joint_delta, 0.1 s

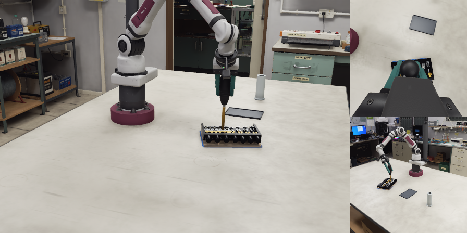R joints 21 32 97 3 81 -158, 370 -37 157, -9 47 -88, 98 17 0, 36. Camera 661 -1350 532, -32 89 -33, 94 34 1

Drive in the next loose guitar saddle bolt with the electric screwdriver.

R500494499496506501464
